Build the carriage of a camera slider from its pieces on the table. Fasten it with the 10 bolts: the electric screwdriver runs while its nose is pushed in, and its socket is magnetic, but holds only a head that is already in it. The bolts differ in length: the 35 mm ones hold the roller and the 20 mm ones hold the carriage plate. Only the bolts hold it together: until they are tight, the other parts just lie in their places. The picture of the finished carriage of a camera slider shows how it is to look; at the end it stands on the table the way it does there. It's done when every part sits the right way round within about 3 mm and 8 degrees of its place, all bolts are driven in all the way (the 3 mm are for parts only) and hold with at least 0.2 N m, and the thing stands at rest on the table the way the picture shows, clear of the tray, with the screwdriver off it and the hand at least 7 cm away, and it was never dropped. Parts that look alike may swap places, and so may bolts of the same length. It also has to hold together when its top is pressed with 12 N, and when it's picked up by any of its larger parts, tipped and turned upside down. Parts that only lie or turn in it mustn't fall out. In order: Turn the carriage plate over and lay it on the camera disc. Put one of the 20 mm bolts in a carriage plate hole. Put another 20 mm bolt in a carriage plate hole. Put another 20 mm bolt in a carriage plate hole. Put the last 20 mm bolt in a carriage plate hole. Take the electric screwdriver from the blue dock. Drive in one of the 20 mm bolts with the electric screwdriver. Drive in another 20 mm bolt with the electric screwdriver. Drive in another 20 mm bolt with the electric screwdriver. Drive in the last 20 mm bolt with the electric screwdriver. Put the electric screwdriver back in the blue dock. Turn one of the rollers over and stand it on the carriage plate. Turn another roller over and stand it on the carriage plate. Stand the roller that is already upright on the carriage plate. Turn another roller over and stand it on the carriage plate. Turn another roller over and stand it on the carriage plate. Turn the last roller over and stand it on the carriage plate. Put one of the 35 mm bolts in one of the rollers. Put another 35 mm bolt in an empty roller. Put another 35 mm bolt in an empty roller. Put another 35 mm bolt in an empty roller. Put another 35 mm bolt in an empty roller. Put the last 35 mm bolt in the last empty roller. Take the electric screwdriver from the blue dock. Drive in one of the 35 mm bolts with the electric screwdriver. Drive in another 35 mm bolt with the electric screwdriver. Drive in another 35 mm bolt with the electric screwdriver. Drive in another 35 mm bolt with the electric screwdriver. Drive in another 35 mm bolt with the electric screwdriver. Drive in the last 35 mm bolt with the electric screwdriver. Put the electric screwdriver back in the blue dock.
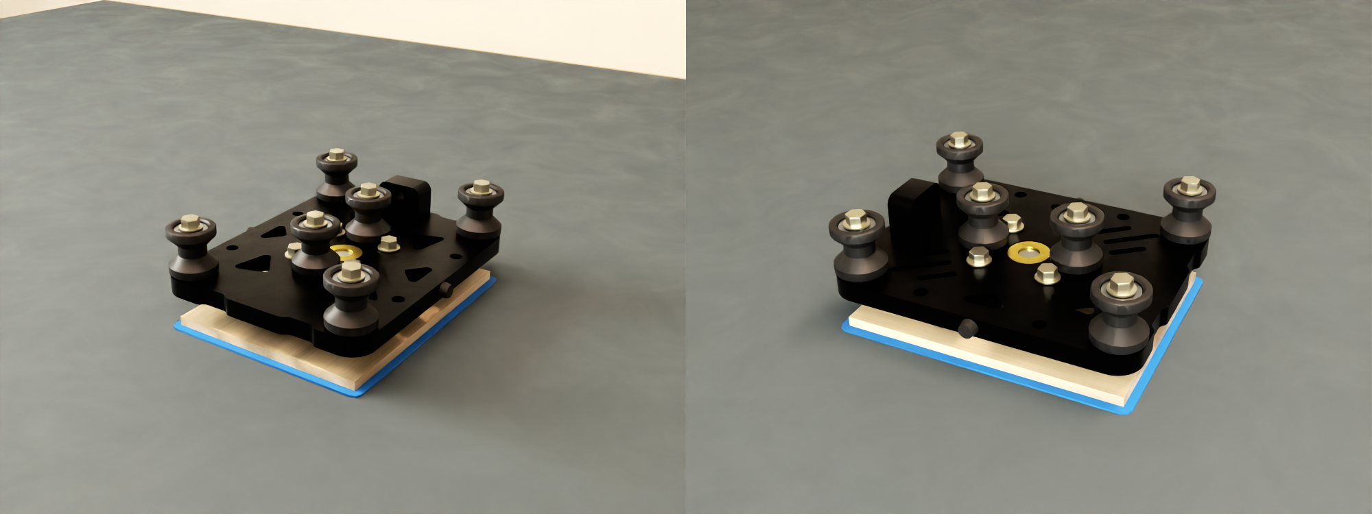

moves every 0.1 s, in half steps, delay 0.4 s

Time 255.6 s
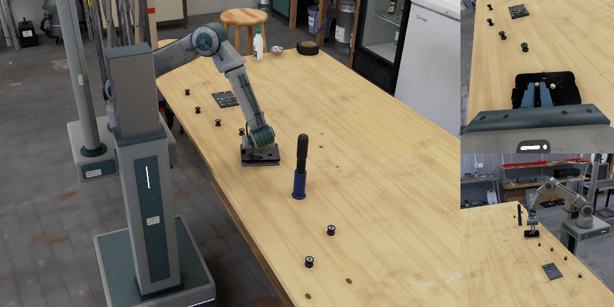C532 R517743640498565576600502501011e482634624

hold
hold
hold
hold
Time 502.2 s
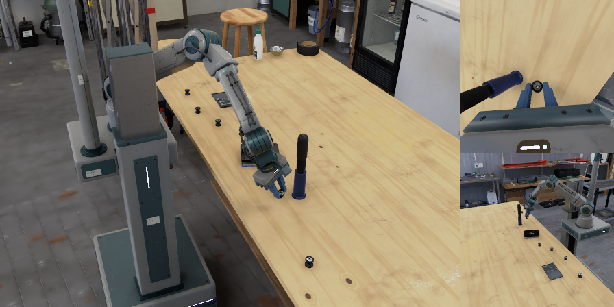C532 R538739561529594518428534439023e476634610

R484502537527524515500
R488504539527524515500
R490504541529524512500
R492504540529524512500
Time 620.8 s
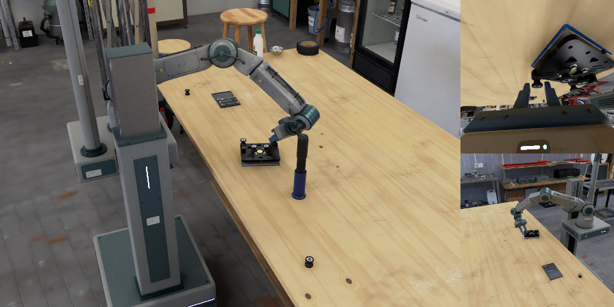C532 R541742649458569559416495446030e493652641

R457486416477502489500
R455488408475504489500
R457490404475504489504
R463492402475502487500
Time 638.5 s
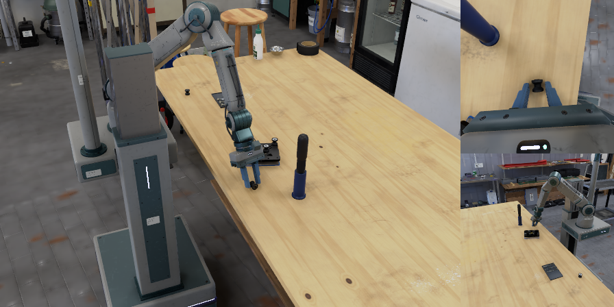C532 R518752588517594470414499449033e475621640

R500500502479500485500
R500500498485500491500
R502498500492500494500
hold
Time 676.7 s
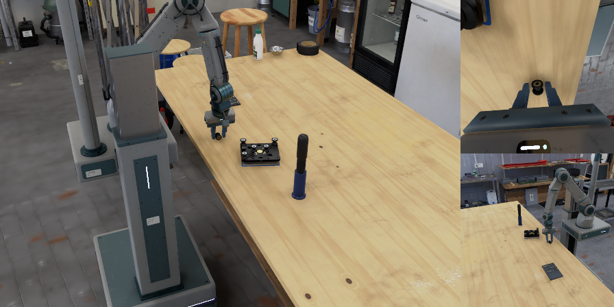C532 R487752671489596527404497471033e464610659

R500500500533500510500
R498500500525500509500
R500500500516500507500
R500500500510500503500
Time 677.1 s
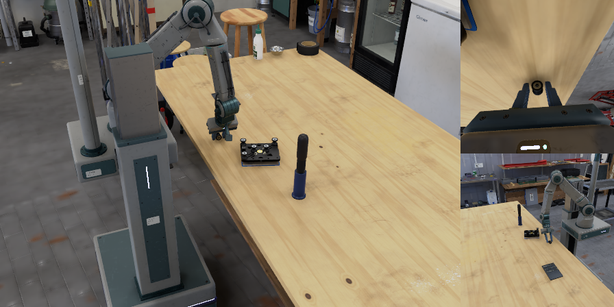C532 R487753671480583552405496470033e472617645

hold
hold
hold
hold
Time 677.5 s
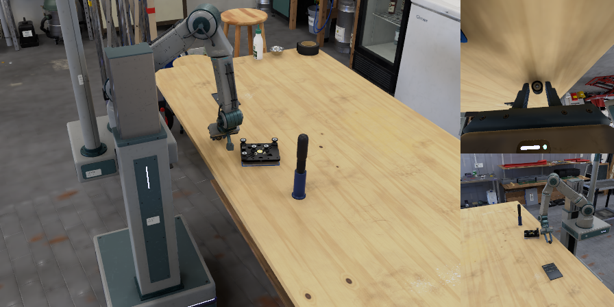C532 R487752671475571566405496469033e477623637

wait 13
R500500502
R498500502
hold
hold
R500500500502502500467
hold
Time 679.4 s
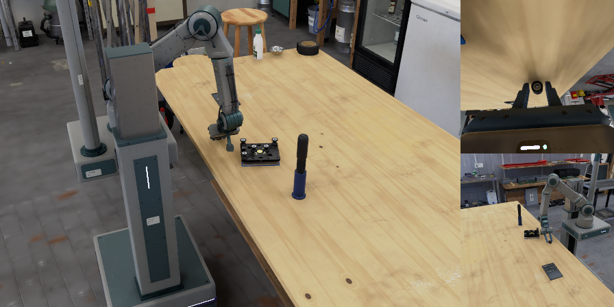C532 R487753671475570567405496469033e477624636

hold
hold
hold
hold
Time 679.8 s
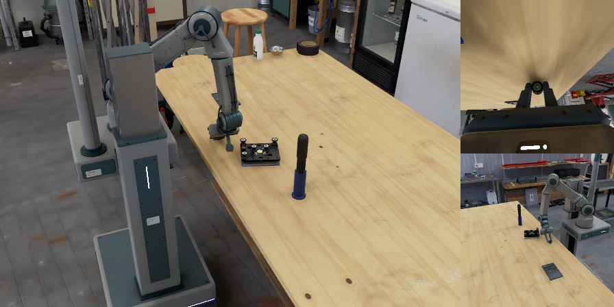C532 R486753671475569568405496469023e477624636

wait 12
R500494500
R500488500
R502478500498500500500
R504468498496502502500
R510458491490504505500
R517454485486508505500
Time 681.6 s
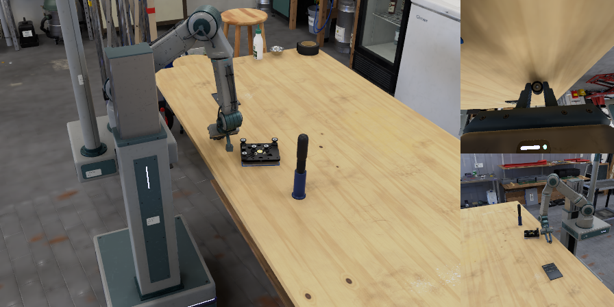C532 R486752671476569568405496470023e477624636

R527454478480514507500
R533456472474518509500
R536458470470518510500
R536462470470518510500
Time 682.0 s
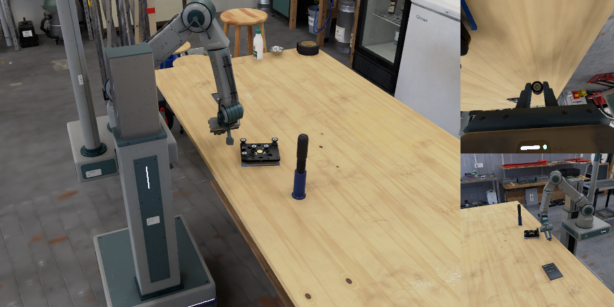C532 R488745670476572565404493472023e473618639

R536468468469518512500
R536474468469520512500
R536482470468520510500
R536488470470520510500
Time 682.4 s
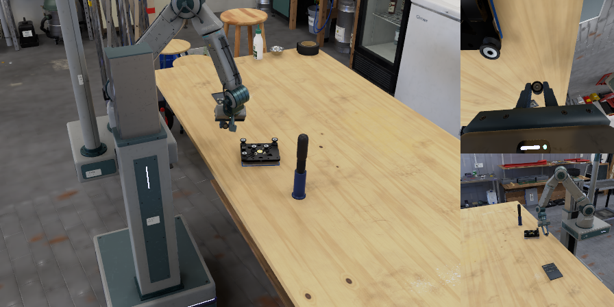C532 R495736664479582554402483487023e464609646

R536492468470518510500
R536492468469518512500
R536492468469520512500
R536492468468520510500
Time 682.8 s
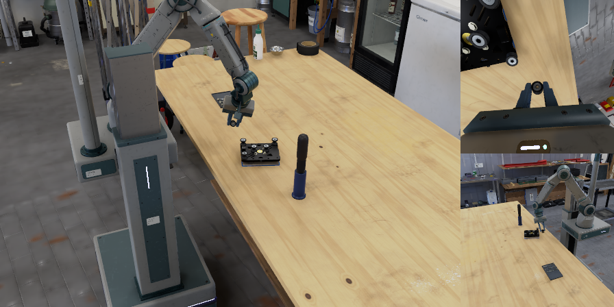C532 R502731657479590538403475505023e460607653

R536494468468520510500
R534496468468518510500
R536500468470518510500
R536502470470520510500
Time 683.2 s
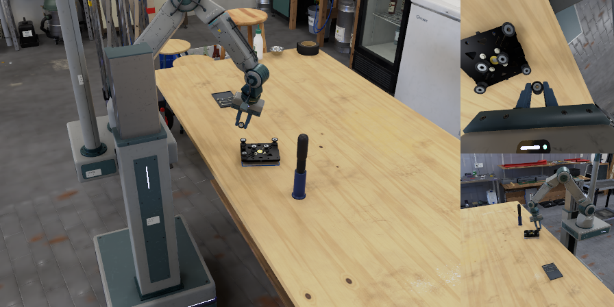C532 R509730650475594523407470522023e462609661

R536504470469520512500
R536504470469518512500e535552524
R536506470470518510500
R536506468470520510500
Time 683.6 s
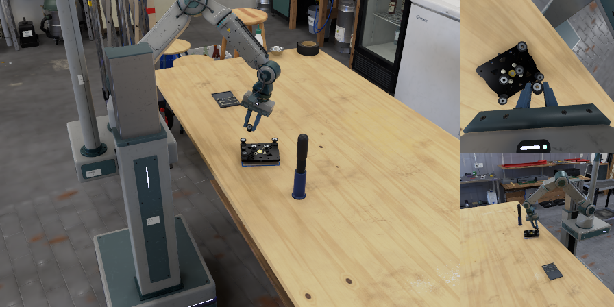C532 R517729642470595504415471544023e467615668

R536508468468520510500
R536508468469518512500
R536510468471518512500
R536514468470520510500
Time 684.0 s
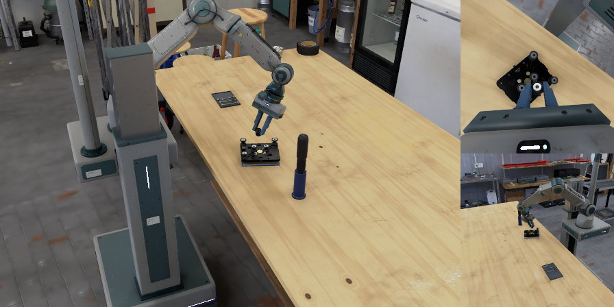C532 R524729635462592488424476561023e475626674

R536516468470520510500
R534518470470518510500
R529522474474514507500
R523528481480512507500
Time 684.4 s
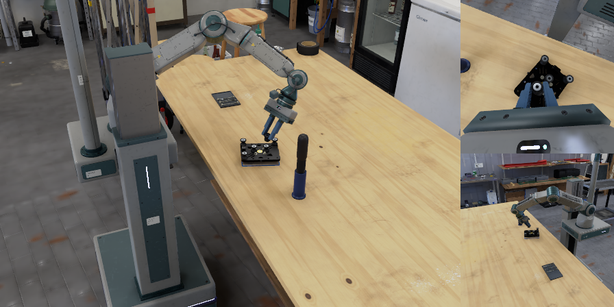C532 R531730629453585476434484573023e483641676

R515532487488508505500
R508534492494504502500
R502526498496502500500
R500518500
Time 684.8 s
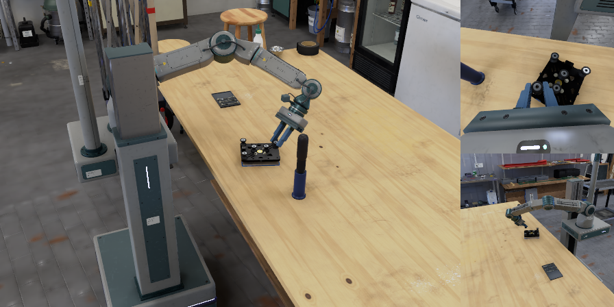C532 R538734622444575465446498584023e491658673

R500510500500500500500
hold
hold
hold
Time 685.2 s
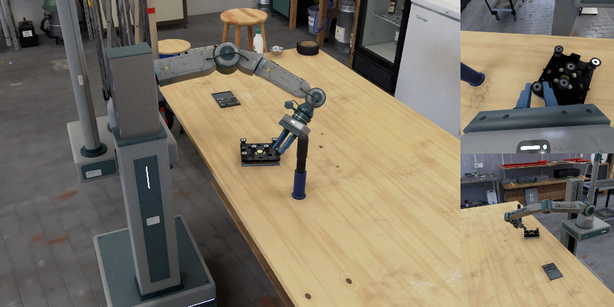C532 R539740621441572464449501586023e494668669

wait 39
R500500500
R500504500500500502500
R498506498
R498508498502500502500
R498508498502500502500
R498506500
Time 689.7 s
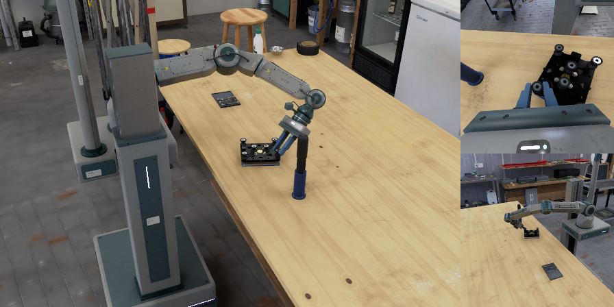C532 R539741621441572464449501586023e494669669

hold
hold
R500500500
hold
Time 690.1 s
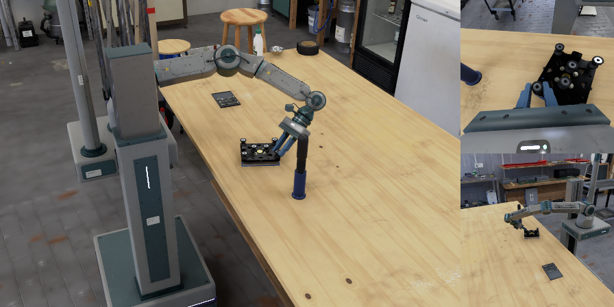C532 R539742620440572464449500586023e495670668

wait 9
R500500500500500500515
R500500500500500500507
hold
hold
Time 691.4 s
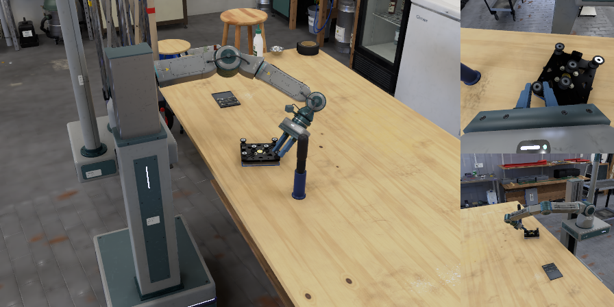C532 R539743620440572465449499586023e495670668

hold
hold
hold
hold
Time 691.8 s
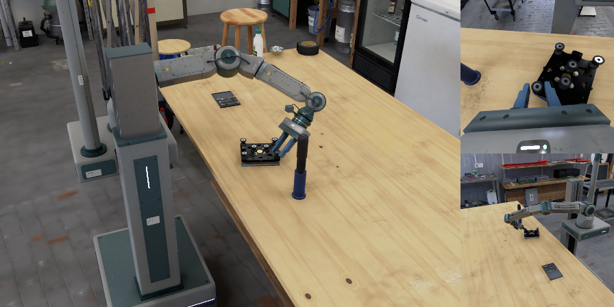C532 R539743620440572465449499586030e495670668

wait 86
R500496500
R500490500
R498482502
R496472506502500498500
R493468520504500492500
R488466539505502486500
R481472559509504479500
R476478577513504473500
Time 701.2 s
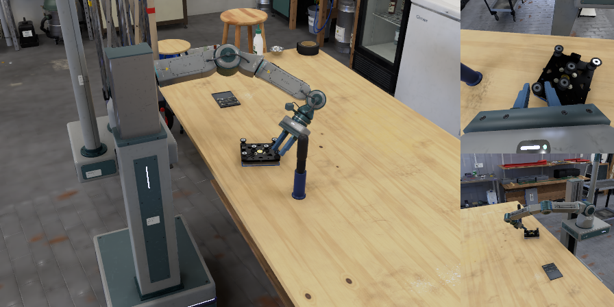C532 R539741621440572465449499586030e494669669

R471486590516504469503
R467488598516504467500
R467492598516504467493
R467494598516504465500
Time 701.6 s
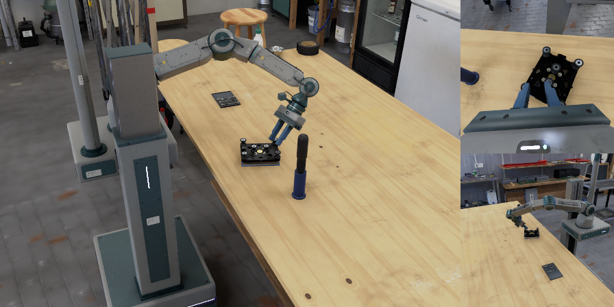C532 R537735628446578468450501586030e490657676

R469498598516504465496
R469500598518504467500e427428524
R469502598518504467497
R469500596516506467500
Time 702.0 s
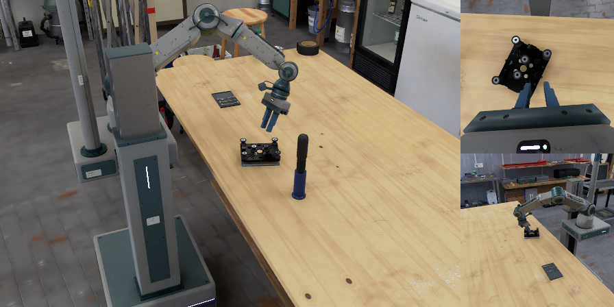C532 R530733647466592479452502588026e476638688

R467502598516504465500
R467502600516504465500
R465504598516504467497
R465506598516504467507
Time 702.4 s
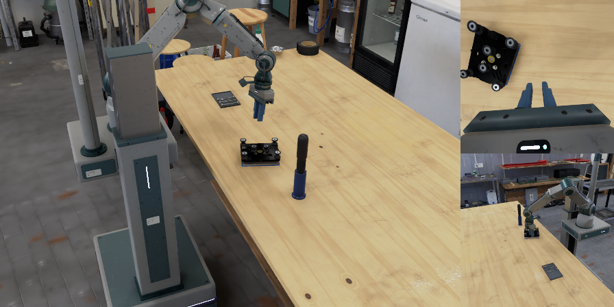C532 R523733670492599493456502590019e461623695

R469508598518504465500
R469506598518504465500
R471508590516504467500
R472510580512504471500e525482449
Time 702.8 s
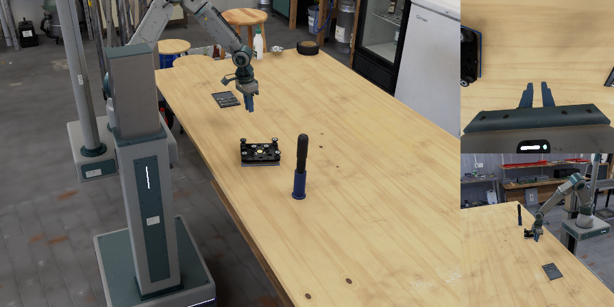C532 R517734689514599503459503591016e446614698

R478510571513504473500e545494447
R476510579514504471500e550508465
R473510596518502469500
R467514600518504467500
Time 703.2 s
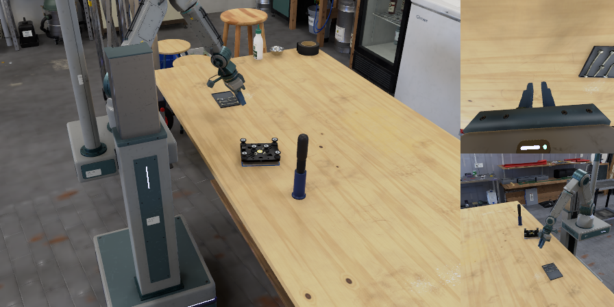C532 R510736711540591515463501593016e439608694

R468518602518504465500
R469524592516504467500
R472526580512502471500
R479528559511502477500
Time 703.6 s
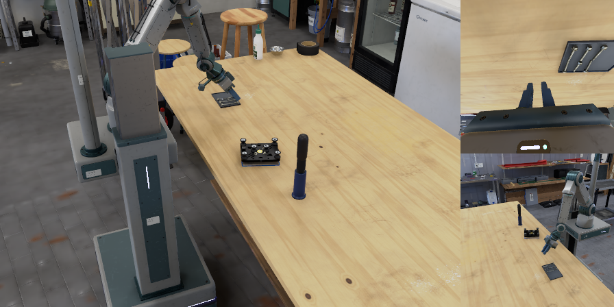C532 R505738728558578522465499594016e448610689

R486528543507502486500
R493524522504500492500
R498516508
R500510500
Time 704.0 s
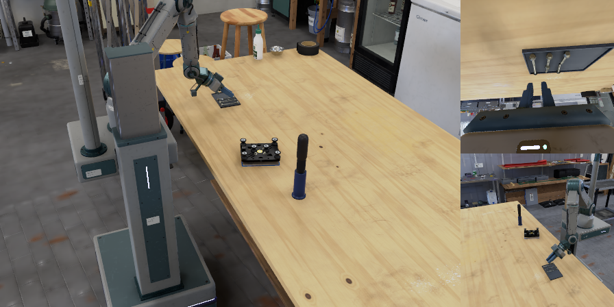C532 R499743746574561528467496594016e449621703

hold
hold
hold
hold
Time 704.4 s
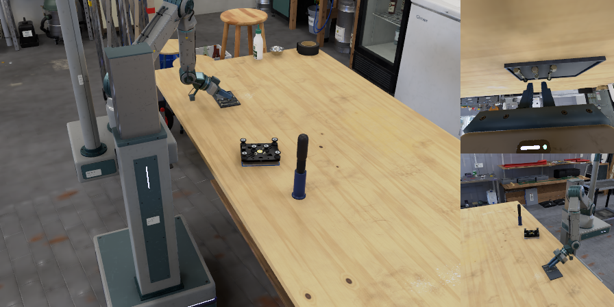C532 R497748751577556529467496594016e450629710

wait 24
R500502500
R500506500
R500510500
R500512500
R498514500e514514501
R498512500
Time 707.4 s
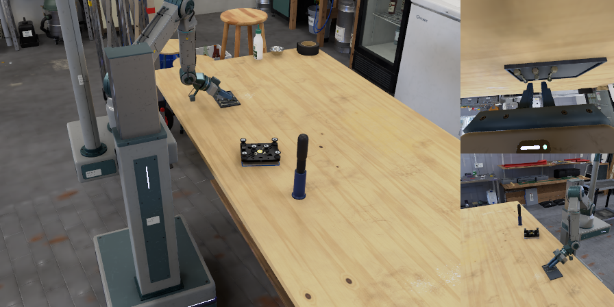C532 R498748751577556529467496594016e450629710

R500510500e520512493
hold
hold
R500500500
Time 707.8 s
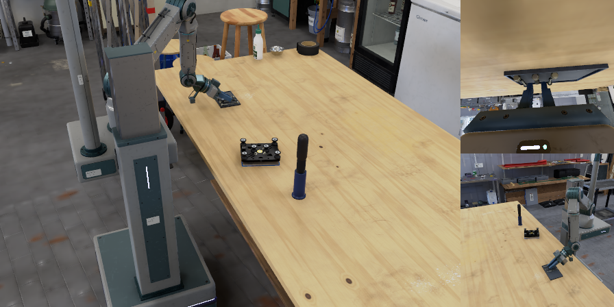C532 R497751751577556529467496594016e451631711

R500500500500500500484
hold
R500500500
hold
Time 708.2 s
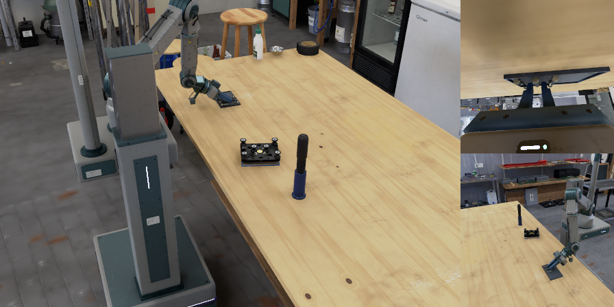C532 R498752751577556529467496594016e454633710

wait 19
R500494500
R498486498
R500476492500502504500
R501466486500502506500
R502460468503502512500
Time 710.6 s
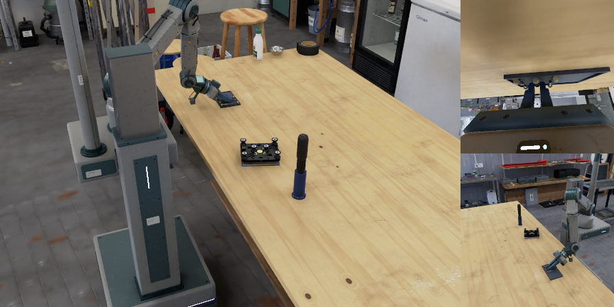C532 R498752751577556529467496594011e454633710

R503458450503504520500
R506458432502504528500
R508460421502506534500
R507466413502506536500
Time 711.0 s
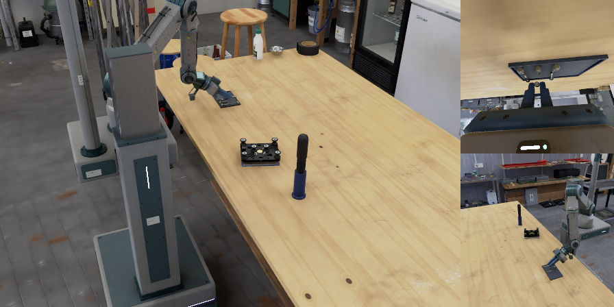C532 R497746749576559529468495595011e453628707

R507470409502508538500
R509474409500508538500
R511476413498508536500
R508482427498506530500
